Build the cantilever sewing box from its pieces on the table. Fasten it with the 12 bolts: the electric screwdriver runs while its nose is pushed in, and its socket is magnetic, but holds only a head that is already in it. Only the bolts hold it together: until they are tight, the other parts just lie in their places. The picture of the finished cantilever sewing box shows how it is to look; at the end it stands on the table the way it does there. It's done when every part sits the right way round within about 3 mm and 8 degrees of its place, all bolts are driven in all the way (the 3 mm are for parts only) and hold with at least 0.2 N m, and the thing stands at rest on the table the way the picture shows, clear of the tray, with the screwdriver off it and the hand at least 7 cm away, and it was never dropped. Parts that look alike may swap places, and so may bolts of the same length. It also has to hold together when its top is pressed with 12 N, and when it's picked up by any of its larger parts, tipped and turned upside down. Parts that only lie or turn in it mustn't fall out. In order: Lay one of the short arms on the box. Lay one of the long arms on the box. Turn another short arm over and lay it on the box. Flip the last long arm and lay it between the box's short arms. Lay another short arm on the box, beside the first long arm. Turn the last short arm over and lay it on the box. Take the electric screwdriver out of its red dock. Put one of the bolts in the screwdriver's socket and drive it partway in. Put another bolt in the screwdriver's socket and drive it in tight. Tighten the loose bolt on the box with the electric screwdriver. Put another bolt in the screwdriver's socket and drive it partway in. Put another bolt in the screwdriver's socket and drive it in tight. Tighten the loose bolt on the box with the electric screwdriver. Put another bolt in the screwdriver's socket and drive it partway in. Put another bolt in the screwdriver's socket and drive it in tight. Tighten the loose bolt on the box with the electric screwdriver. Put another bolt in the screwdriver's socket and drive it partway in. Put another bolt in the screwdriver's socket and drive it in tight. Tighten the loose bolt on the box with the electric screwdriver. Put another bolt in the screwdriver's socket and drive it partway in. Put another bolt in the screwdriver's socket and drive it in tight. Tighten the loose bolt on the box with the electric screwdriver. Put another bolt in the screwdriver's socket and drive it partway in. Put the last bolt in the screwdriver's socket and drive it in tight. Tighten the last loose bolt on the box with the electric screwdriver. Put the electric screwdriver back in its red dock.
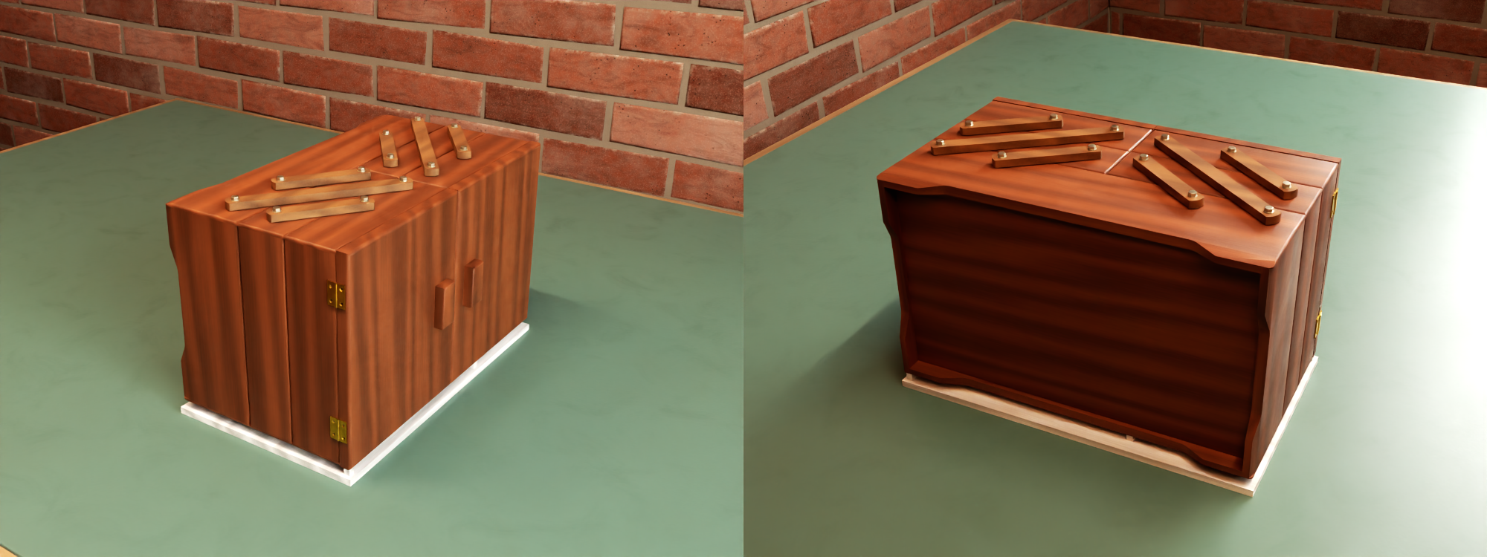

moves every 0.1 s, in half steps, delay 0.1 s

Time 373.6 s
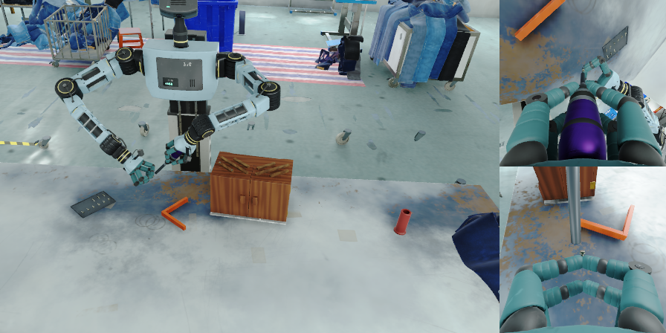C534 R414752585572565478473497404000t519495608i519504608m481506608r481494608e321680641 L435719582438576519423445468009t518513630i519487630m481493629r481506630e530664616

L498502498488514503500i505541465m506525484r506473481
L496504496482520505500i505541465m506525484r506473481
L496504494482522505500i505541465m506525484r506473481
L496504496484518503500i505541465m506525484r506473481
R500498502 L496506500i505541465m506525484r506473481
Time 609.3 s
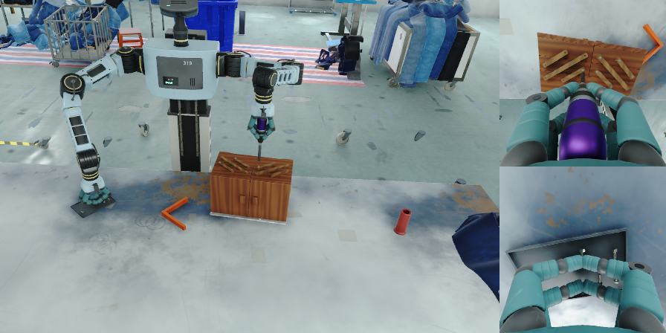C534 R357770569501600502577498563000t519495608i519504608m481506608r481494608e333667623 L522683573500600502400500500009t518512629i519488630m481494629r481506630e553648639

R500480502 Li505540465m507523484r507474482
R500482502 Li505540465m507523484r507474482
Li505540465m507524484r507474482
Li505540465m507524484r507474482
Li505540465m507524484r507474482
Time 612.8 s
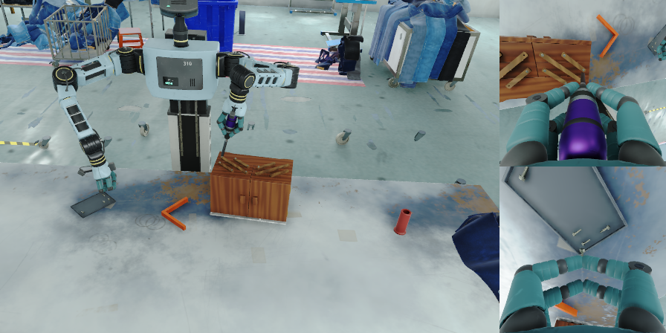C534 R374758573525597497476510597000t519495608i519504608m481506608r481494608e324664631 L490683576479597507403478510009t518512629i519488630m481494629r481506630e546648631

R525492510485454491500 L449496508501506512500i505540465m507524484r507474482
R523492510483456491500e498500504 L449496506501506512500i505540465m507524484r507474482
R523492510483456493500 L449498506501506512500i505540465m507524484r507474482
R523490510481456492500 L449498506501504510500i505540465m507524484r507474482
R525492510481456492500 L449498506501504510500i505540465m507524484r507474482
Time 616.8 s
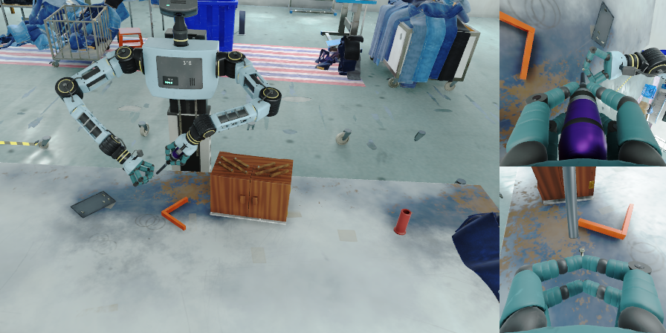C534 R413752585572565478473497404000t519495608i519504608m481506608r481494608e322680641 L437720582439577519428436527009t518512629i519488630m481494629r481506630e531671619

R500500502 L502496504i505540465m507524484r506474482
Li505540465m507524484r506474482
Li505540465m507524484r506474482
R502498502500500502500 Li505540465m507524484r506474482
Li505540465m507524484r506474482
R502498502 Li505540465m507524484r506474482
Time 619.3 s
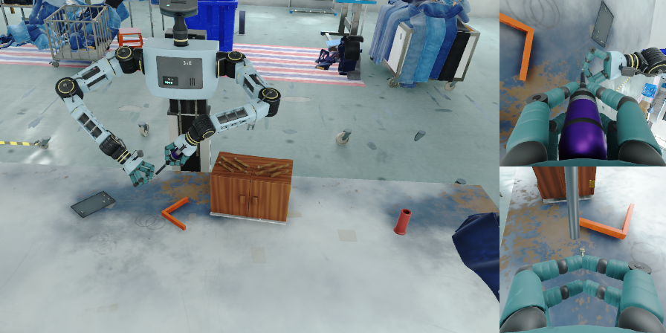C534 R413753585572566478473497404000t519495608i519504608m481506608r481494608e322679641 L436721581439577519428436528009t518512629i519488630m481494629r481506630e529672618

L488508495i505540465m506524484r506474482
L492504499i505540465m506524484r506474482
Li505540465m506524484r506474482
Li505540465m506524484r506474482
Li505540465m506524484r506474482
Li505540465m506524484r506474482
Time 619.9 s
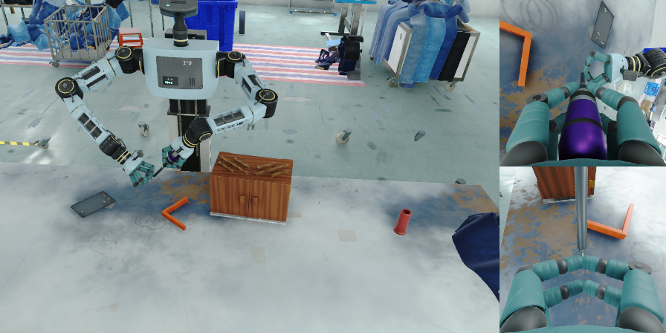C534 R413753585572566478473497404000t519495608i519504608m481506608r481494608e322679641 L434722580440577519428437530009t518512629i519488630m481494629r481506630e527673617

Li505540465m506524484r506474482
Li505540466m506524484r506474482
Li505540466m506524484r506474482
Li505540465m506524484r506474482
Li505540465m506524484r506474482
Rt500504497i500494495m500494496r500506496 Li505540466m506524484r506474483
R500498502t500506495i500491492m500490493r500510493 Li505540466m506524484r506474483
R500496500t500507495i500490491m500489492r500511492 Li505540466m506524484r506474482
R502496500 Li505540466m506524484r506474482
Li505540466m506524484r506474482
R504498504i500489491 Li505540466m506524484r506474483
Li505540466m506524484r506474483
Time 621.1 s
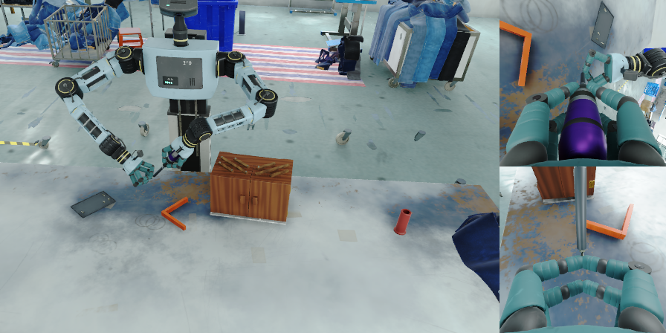C534 R413752584572566478473497404000t519495608i519504608m481505608r481495608e322679641 L434722580440577519428437530009t518512629i519488630m481494629r481506630e527672617

R502496504 Li505540466m506524484r506474482
R502496504 Li505540466m506524484r506474482
Li505540466m506524484r506474482
R500496502 L502498502i505540466m506524484r506474482
R502496500 Li505540466m506524484r506474482
R502498500 Li505540466m506524484r506474482
R504498500t500507494 Li505540466m506524484r506474482
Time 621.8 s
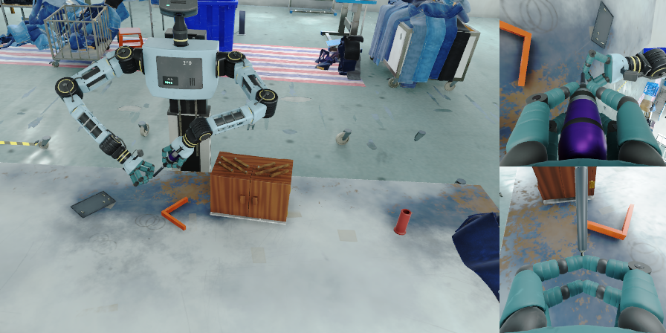C534 R413752585572566478473497404000t519495608i519504608m481505608r481495608e322679641 L434722580439577519429437530009t518512629i519488630m481494629r481506630e527673617

Li505540466m506524484r506474482
Li505540466m506524484r506474482
R502498504 Li505540466m506524484r506474482
R502496504 Li505540466m506524484r506474482
Li505540466m506524484r506474482
R500496502 Li505540466m506524484r506474482
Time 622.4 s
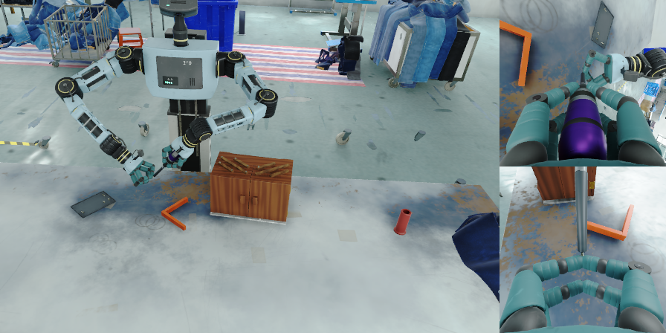C534 R414752584572566478473497404000t519495608i519504608m481505608r481495608e322679640 L434722580440577519428437530009t518512629i519488630m481494629r481506630e527672617

Li505540466m506524484r506474482
Li505540466m506524484r506474482
Li505540466m506524484r506474482
R502496502 Li505540466m506524484r506474482
Li505540466m506524484r506474482
Li505540466m506524484r506474482
Li505540466m506524484r506474482
Li505540466m506524484r506474482
L502498502502498498500i505540466m506524484r506474482
L502498502508490497500i505540466m506524484r506474482
L502498502514482495500i505540466m506524484r506474482
L500498504516478495500i504540466m506524484r506474482
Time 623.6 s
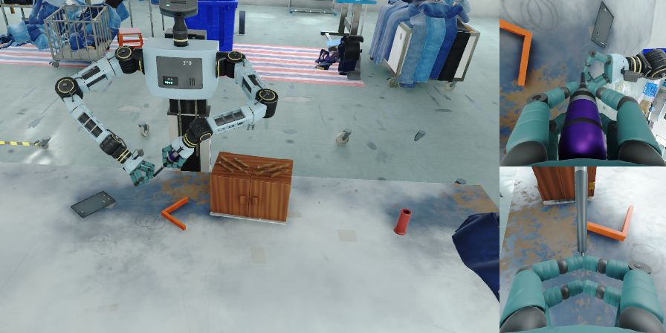C534 R414752584572566478473497404000t519495608i519504608m481505608r481495608e322679640 L434722580439577520427436526009t518512629i519488630m481494629r481506630e527672617

L500498504508488497500i504540466m506524484r506474482
L500498504494506502500i504540466m506524484r506474482
L500498502480524504500i504540466m506524484r506474482
L500500502471536508500i504540466m506524484r506474482
L500500502473536508500i504540466m506524484r506474482
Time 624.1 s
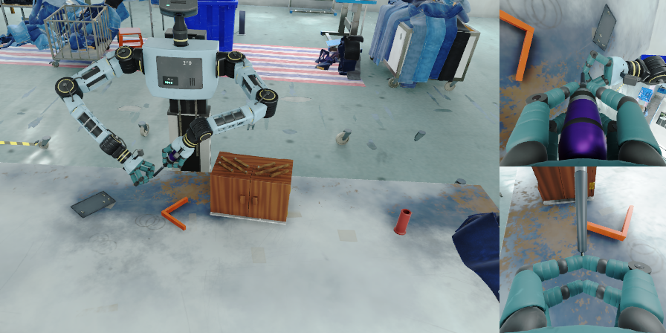C534 R414751584572566478473497404000t519495608i519504608m481505608r481495608e322679640 L434722580439577519428436527009t518512629i519488630m481494629r481506630e527673617

L500500502477528506500i504540466m506524484r506474482
L500500502490512501500i504540466m506524484r506474482
L500498502502494498500i504540466m506524484r506474482
R502498502 L500498502512484495500i504540466m506524484r506474482
L500498502516480495500i504540466m506524484r506474482
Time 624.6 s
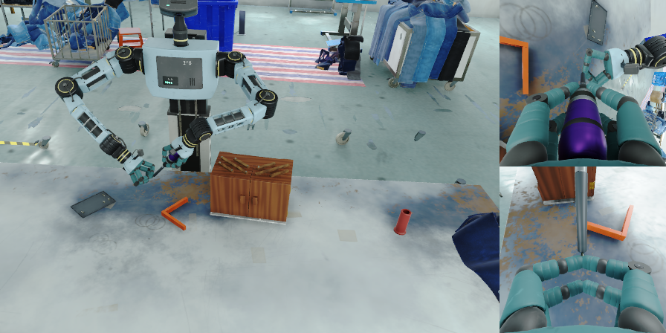C534 R414752584572566478473497404000t519495608i519504608m481505608r481495608e322679640 L434722580440577519433438541009t518512629i519488630m481494629r481506630e527673617

L500498502512484497500i504540466m506524484r506474482
L500498502508490499500i504540466m506524484r506474482
Li504540466m506524484r506474482
Li504540466m506524484r506474482
Li504540466m506524484r506474482
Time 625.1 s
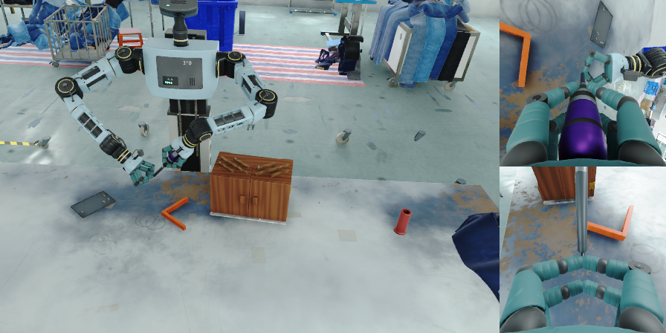C534 R414752584572566478473497404000t519495608i519504608m481505608r481495608e322679640 L434722580439577520429436530009t518512629i519488630m481494629r481506630e527673617

Lt499474484i504540466m506524484r506474482
Li504540466m506524484r506474482
Rt500506495i500490492m500490493r500510493 Li504540466m506524484r506474482
Rt500505497i500492494m500493495r500507495 Li504540466m506524484r506474482
Rt500504497i500494495m500494496r500506496 Li504540466m506524484r506474482
R500500502t500503498i500495496m500495497r500505497 Li504540466m506524484r506474482
R498502502m500496497r500504497 Li504540466m506524484r506474482
R498504504t500502498i500496497m500496497r500503497 Li504540466m506524484r506474482
R496504504t500502499i500497498m500497498r500503498 Li504540466m506524484r506474482
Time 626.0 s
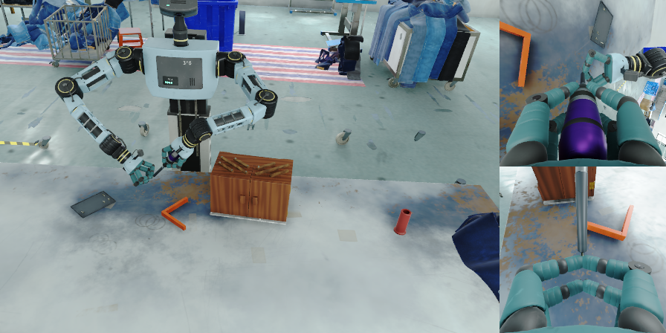C534 R413752584572566478473497404000t519495609i519504609m481506609r481494609e322679641 L434722580439577520429436530009t518512629i519487630m481494629r481506630e527673617

R496506504 Li504540466m506524484r506474482
R496506504r500503498 Li504540466m506524484r506474482
Rt500502499i500497498 Li504540466m506524484r506474482
Rm500498498 Li504540466m506524484r506474482
Li504540466m506524484r506474482
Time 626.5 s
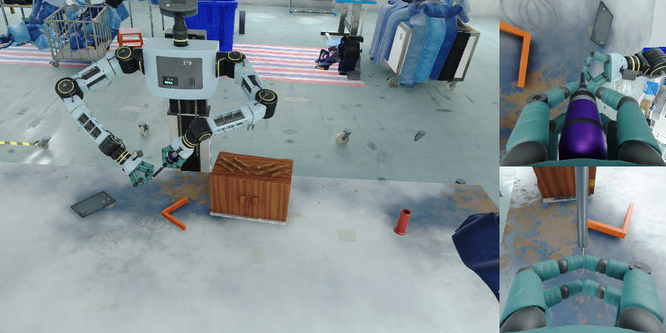C534 R413753585572566478473497404000t519495609i519505609m481506609r481494609e322679641 L434722580439577520429436530009t518512629i519487630m481494629r481506630e527673617

Li504540466m506524484r506474482
Li504540466m506524484r506474482
Li504540466m506524484r506474482
Li505540466m506524484r506474482
Li505540466m506524484r506474482
Li505540466m506524484r506474482
Ri500498499r500503499 Li505540466m506524484r506474482
Li505540466m506524484r506474482
Li505540466m506524484r506474482
Li505540466m506524484r506474482
Li505540466m506524484r506474482
Li505540466m506524484r506474482
Li505540466m506524484r506474482
R502500502 Li505540466m506524484r506474482
R500502502t500500499i500499499m500498499r500501499 L506490500i505540466m506524484r506474482
R498504504t500499500i500501499m500499499r500500499 L514480499i505540466m506524484r506474482
R496504504t500494500i500506500m500504500r500495500 L526462498500498498500i505540466m506524484r506474482
R494504504t500497500i500503500m500502500r500498500 L534446497500498496500i505540466m506524484r506474482
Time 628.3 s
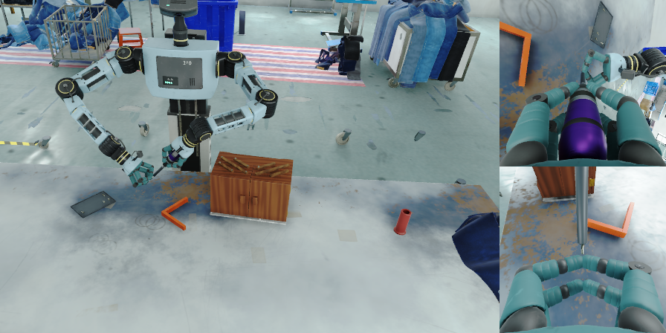C534 R412754585572566478473497404000t519494609i519506609m481507609r481493609e322680641 L435720580439577520429436530009t518512629i519487630m481494629r481506630e528672617

R492504503502502502500t500494500i500506500m500505500r500495500 L540424499499496490500i505540466m506524484r506474482e522454502
R490506503t500498500i500503500m500502500r500498500 L544406498499494486500i505540466m506524484r506474482
R486506501504504506500t500496500i500504500m500504500r500496500 L548392502499494482500i505540466m506524484r506474482
R480506500505504508500t500498500 L550386504502492480500i505540466m506524484r506474482
R472504496509506513500m500502500 L558388505502492478500i505540466m506524484r506474482
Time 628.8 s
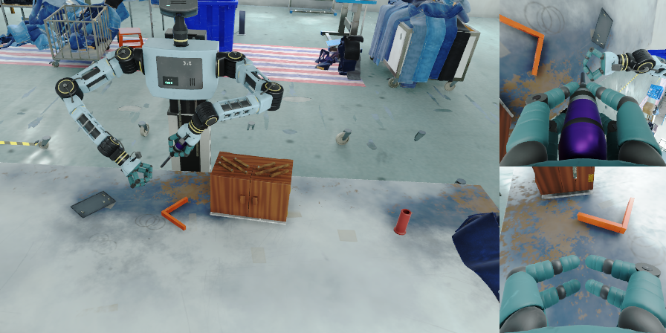C534 R410755585570568478472498404008t519488609i519512609m481512609r481488609e321679642 L444703579445582517423443527008t518512629i519488630m481494629r481506630e533661618

R466504493513508515500 L568392503502490478500i505540466m506524484r506474482
R457506489515512517500e499472486 L582404505500490476500i505540466m506524484r506474482
R451508488516514521500 L594418505500490476500i505540466m506524484r506474482
R447510488518514524500 L608438507500490476500i505540466m506524484r506474482
R443510485520516528500 L616456507500490476500i505540466m506524484r506474482
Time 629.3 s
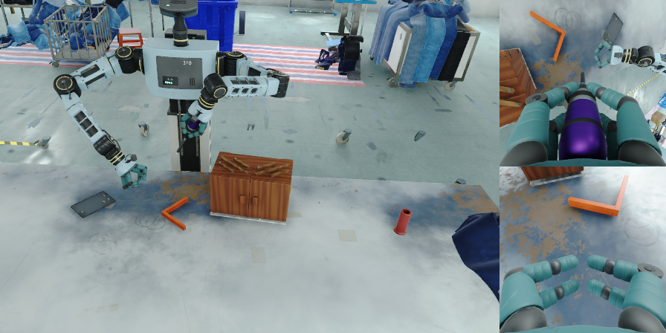C534 R401757583560577481465504406010t519487609i519513609m481513609r481487609e321674640 L460683579458590514413456521008t518512629i519488630m481494629r481506630e539651623

R439510485520518528500 L624474508500490476500i505540466m506524484r506474482
R439510485520520530500 L628484506498490478500i505540466m506524484r506474482
R437510487518520529500 L628490506498490478500t498474484i505540466m506524484r506474482
R437510487518520529500 L626492506498490480500i505540466m506524484r506474482
R435508485518520529500 L624494506498490480500i505540466m506524484r506474482e532492547
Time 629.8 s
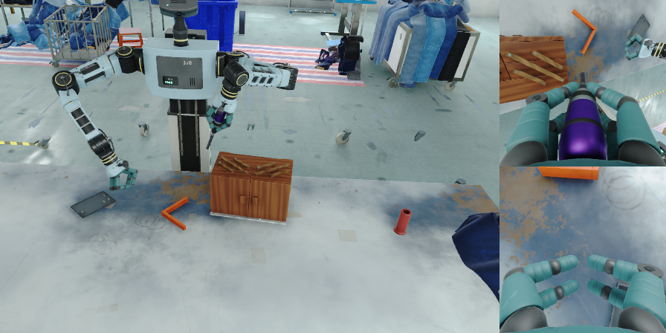C534 R388760580542590486452509413010t519487609i519513609m481513609r481487609e321670637 L486679580472595510406470515008t518512629i519488630m481494629r481506630e548649633

R437510485516520531500e512490479 L624496506498490478500i505540466m506524484r506474482
R437510483514522531500 L624498504498490478500i505540466m506524484r506474482
R441510485514520529500 L624496504498490478500i505540466m506524484r506474482
R443512487512520529500 L626498506498490480500i505540466m506524484r506474482
R445512488512520527500 L624498506496490480500i505540466m506524484r506474482
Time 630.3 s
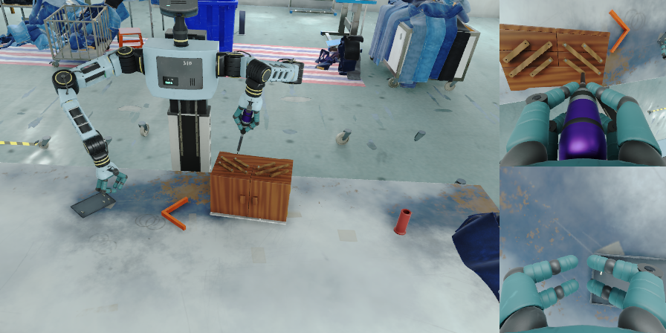C534 R374763576520598492438507422010t519487609i519513609m481513609r481487609e323669634 L512679580485599506402484508008t518512629i519488630m481494629r481506630e554648642

R451510488508518525500 L618500505496490480500i505540466m506524484r506474482
R457508489506516521500 L610502505496490480500i505540466m506524484r506474482
R465506491505512518500 L584510505495490482500i505540466m506524484r506474482
R469506491505510516500 L554522504497492486500i505540466m506524484r506474482
R476504496503508512500 L528522504i505540466m506524484r506474482
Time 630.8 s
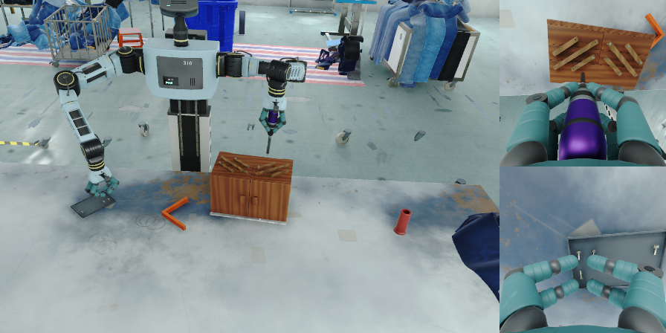C534 R365765574504600496428500430010t519487609i519513609m481513609r481487609e326669631 L535680581497600503400497501008t518512629i519488630m481494629r481506630e558649649

L510514503i505540466m506524484r506474482
Li505540466m506524484r506474482
L500498502498500498500i505540466m506524484r506474482
Li505540466m506524484r506474482
Li505540466m506524484r506474482
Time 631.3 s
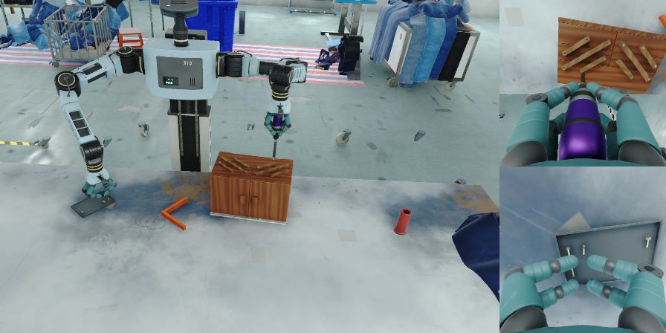C534 R362765573500600498426498432010t519487609i519513609m481513609r481487609e326669630 L537683581500600502400500500008t518512629i519488630m481494629r481506630e558650650

Li505540466m506524484r506474482
Li505540466m506524484r506474482
Li505540466m506524484r506474482
Li505540466m506524484r506474482
Li505540466m506524484r506474482
Li505540466m506524484r506474482
Li505540466m506524484r506474482
Li505540466m506524484r506474482
Li505540466m506524484r506474482
Li505540466m506524484r506474482
Li505540466m506524484r506474482
Li505540466m506524484r506474482
Li505540466m506524484r506474482
Li505540466m506524484r506474482
Li505540466m506524484r506474482
Li505540466m506524484r506474482
Li505540466m506524484r506474482
Li505540466m506524484r506474482
Li505540466m506524484r506474482
Li505540466m506524484r506474482
L498498504i505540466m506524484r506474482
L498506502i505540466m506524484r506474482
L496512500i505540466m506524484r506474482
L498514500i505540466m506524484r506474482
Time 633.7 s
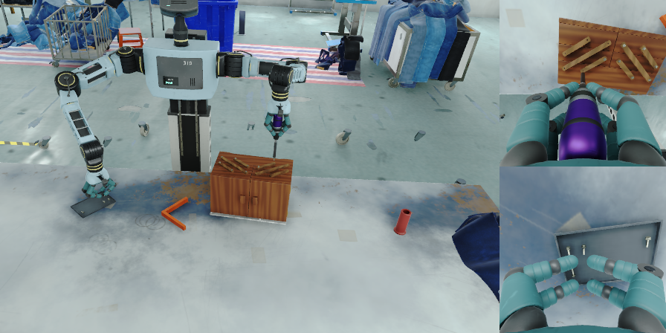C534 R362765573500600497426498432010t519487609i519513609m481513609r481487609e326669630 L537684580500600502400500500008t518512629i519488630m481494629r481506630e558650650

L498512502i505540466m506524484r506474482
Li505540466m506524484r506474482
Li505540466m506524484r506474482
Li505540466m506524484r506474482
Li505540466m506524484r506474482
Li505540466m506524484r506474482
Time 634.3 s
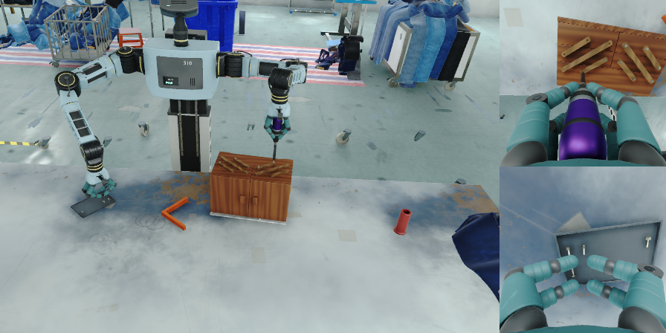C534 R362765573500600497426498432010t519487609i519513609m481513609r481487609e326669630 L537686580500600502400500500008t518512629i519488630m481494629r481506630e558650650

Li505540466m506524484r506474482
Li505540466m506524484r506474482
Li505540466m506524484r506474482
Li505540466m506524484r506474482
Li505540466m506524484r506474482
Li505540466m506524484r506474482
Li505540466m506524484r506474482
L498500502i505540466m506524484r506474482
Li505540466m506524484r506474482
L498502502i505540466m506524484r506474482
L500504502i505540466m506524484r506474482
L500504502i505540466m506524484r506474482
L500504502i505540466m506524484r506474482
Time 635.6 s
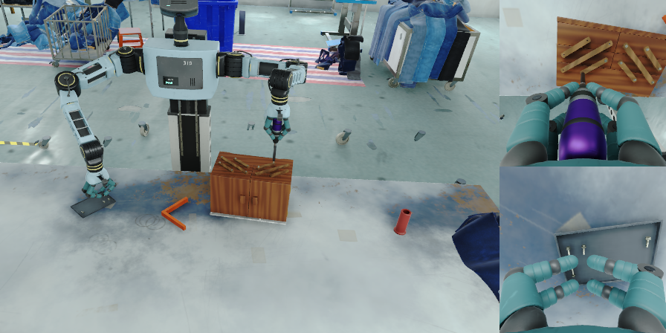C534 R362765573500600497426498432010t519487609i519513609m481513609r481487609e326669630 L537688580500600502400500500008t518512629i519488630m481494629r481506630e558651650

L500504502i505540466m506524484r506474482
L500504502i505540466m506524484r506474482
L498504504i505540466m506524484r506474482
L498502504i505540466m506524484r506474482
L498504504i505540466m506524484r506474482
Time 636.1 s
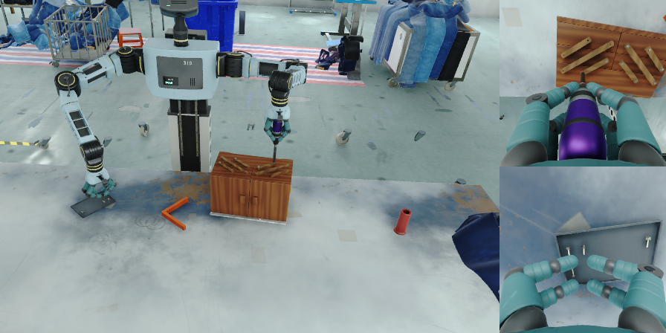C534 R362765573500600497426498432010t519487609i519513609m481513609r481487609e326669630 L537689580500600502400500500008t518512629i519488630m481494629r481506630e558651650

L500496502i505540466m506524484r506474482
Li505540466m506524484r506474482
Li505540466m506524484r506474482
Li505540466m506524484r506474482
Li505540466m506524484r506474482
Li505540466m506524484r506474482
Li505540466m506524484r506474482
Li505540466m506524484r506474482
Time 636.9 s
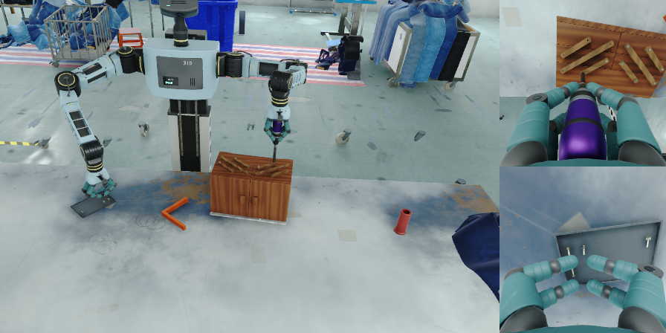C534 R362765573500600497426498432010t519487609i519513609m481513609r481487609e326669630 L537689580500600502400500500008t518512629i519488630m481494629r481506630e558651650

Li505540466m506524484r506474482
Li505540466m506524484r506474482
Li505540466m506524484r506474482
Li505540467m506524484r506474482
Li505540467m506524484r506474482
Li505540466m506524484r506474482
Li505540466m506524484r506474482
L498498504i505540467m506524484r506474482
L498502504i505540467m506524484r506474482
L498504504i505540467m506524484r506474482
L500506502i505540467m506524484r506474482
L500510502i505540467m506524484r506474482
L500510502i505540467m506524484r506474482
L500510502i505540467m506524484r506474482
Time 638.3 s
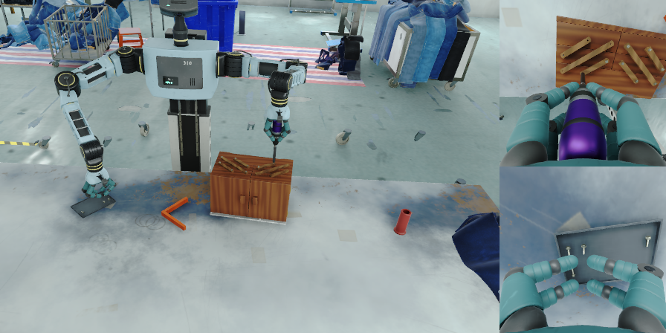C534 R362765573500600497426498432010t519487609i519513609m481513609r481487609e326669630 L537689580500600501400500500008t518512629i519488630m481494629r481506630e558651651

L500510502i505540467m506524484r506474482
Li505540467m506524484r506474482
L502510502i505540467m506524484r506474482
Li505540467m506524484r506474482
L502510502i505540467m506524484r506474482
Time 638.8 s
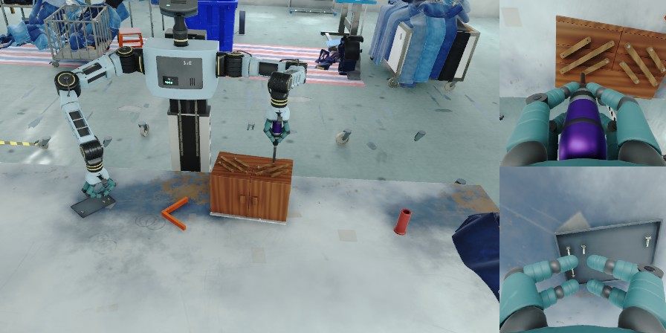C534 R362765573500600497426498432010t519487609i519513609m481513609r481487609e326669630 L537690580500600501400500500008t518512629i519488630m481494629r481506630e558651651

Li505540467m506524484r506474482
Li505540467m506524484r506474482
L502510502i505540467m506524484r506474482
L502512502i505540467m506524484r506474482
Li505540467m506524484r506474482
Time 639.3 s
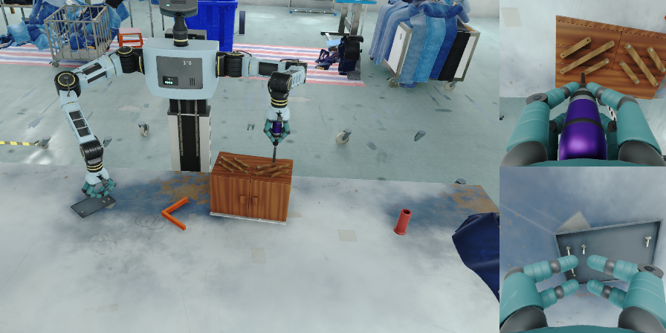C534 R362765573500600497426498432010t519487609i519513609m481513609r481487609e326669630 L537690580500600501400500500008t518512629i519488630m481494629r481506630e559651651

Li505540467m506524484r506474482
Li505540467m506524484r506474482
Li505540467m506524484r506474482
Li505540467m506524484r506474482
Li505540467m506524484r506474482
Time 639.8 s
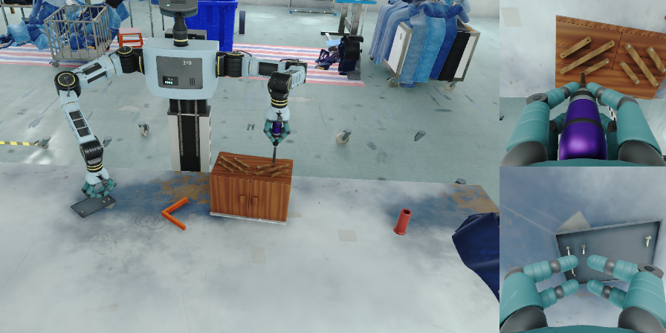C534 R362765573500600497426498432010t519487609i519513609m481513609r481487609e327669630 L537690580500600501400500500008t518512629i519488630m481494629r481506630e559652651

Li505540467m506524484r506474482
Li505540467m506524484r506474482
Li505540467m506524484r506474482
Li505540467m506524484r506474482
Li505540467m506524484r506474482
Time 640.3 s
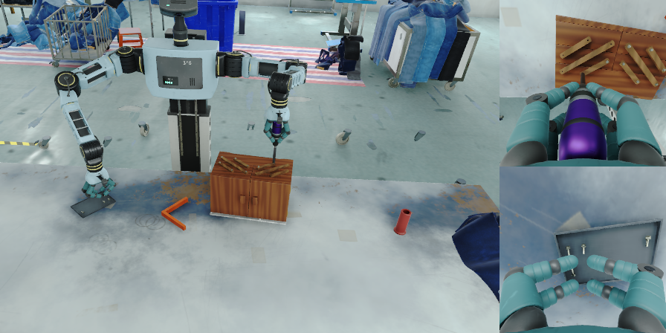C534 R362765573500600497426498432010t519487609i519513609m481513609r481487609e326669630 L537690580500600501400500500008t518512629i519488630m481494629r481506630e559652651

Li505540467m506524484r506474482
Li505540467m506524484r506474482
Li505540467m506524484r506474482
Li505540467m506524484r506474482
L500508502i505540467m506524484r506474482
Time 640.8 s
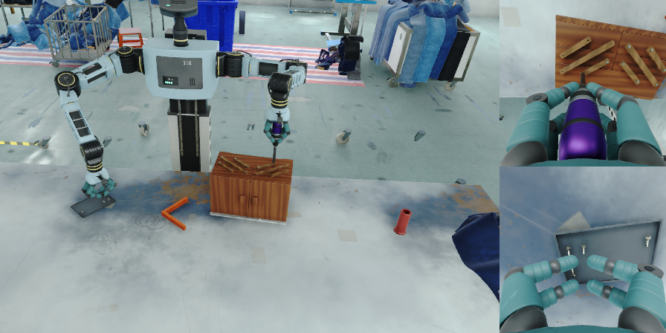C534 R362765573500600497426498432010t519487609i519513609m481513609r481487609e326669630 L537691580500600501400500500008t518512629i519488630m481494629r481506630e559652651

Li505540467m506524484r506474482
Li505540467m506524484r506474482
Li505540467m506524484r506474482
Li505540467m506524484r506474482
Li505540467m506524484r506474482
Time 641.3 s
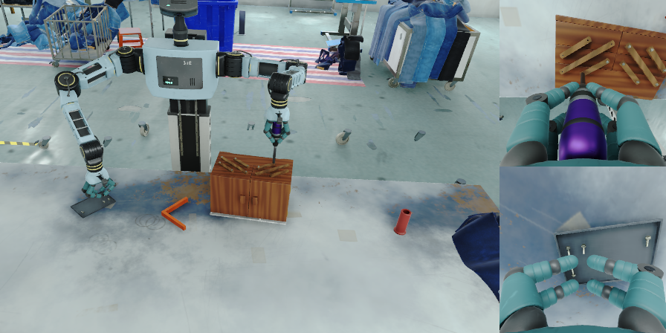C534 R362765573500600497426498432010t519487609i519513609m481513609r481487609e326669630 L537691580500600501400500500008t518512629i519488630m481494629r481506630e559652651

Li505540467m506524484r506474482
Li505540467m506524484r506474482
Li505540467m506524484r506474482
Li505540467m506524484r506474482
Li505540467m506524484r506474482
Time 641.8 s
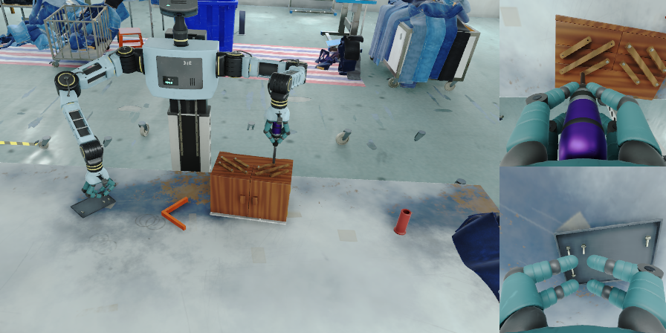C534 R362765573500600497426498432010t519487609i519513609m481513609r481487609e326669630 L537691580500600501400500500008t518512629i519488630m481494629r481506630e559652651

Li505540467m506524484r506474482
Li505540467m506524484r506474482
Li505540467m506524484r506474482
Li505540467m506524484r506474482
Li505540466m506524484r506473481
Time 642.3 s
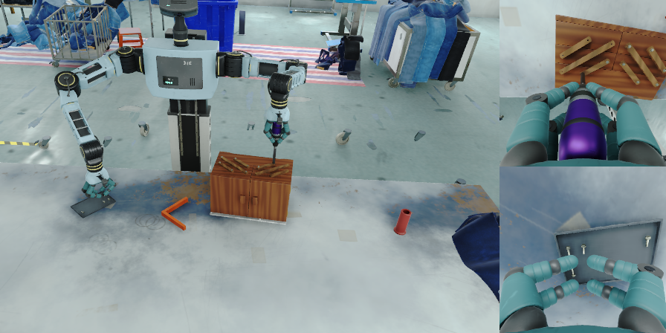C534 R362765573500600497426498432010t519487609i519513609m481513609r481487609e326669630 L537691580500600501400500499008t518512629i519488630m481494629r481506630e559652651

Li505540466m506523484r506473481
Li505540466m506524484r506473481
Li505540467m506524484r506473482
Li505540467m506524484r506473482
Li505540467m506524484r506473482
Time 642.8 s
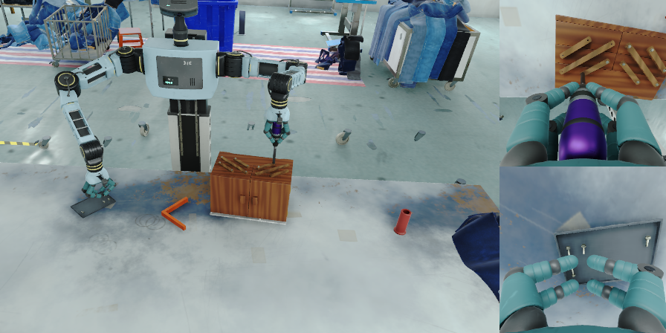C534 R362765573500600497426498432010t519487609i519513609m481513609r481487609e326669630 L537691580500600501400500500008t518512629i519488630m481494629r481506630e559652651

Li505540467m506524484r506473482
Li505540467m506524484r506473482
Li505540467m506524484r506473482
Li505540467m506524484r506473482
Li505540467m506524484r506473482
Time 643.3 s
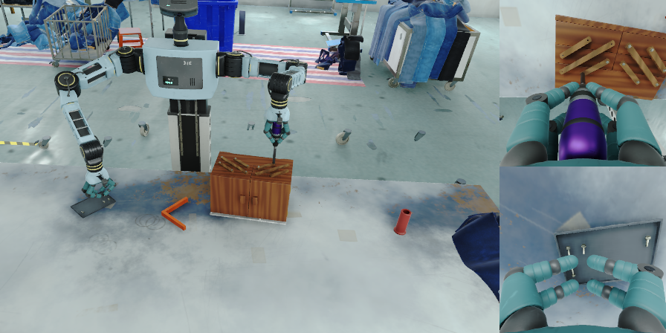C534 R362765573500600497426498432010t519487609i519513609m481513609r481487609e326669630 L537691580500600501400500500008t518512629i519488630m481494629r481506630e559652651

Li505540467m506524484r506473482
Li505540467m506524484r506473482
Li505540467m506524484r506473482
Li505540467m506524484r506473482
Li505540467m506524484r506473482
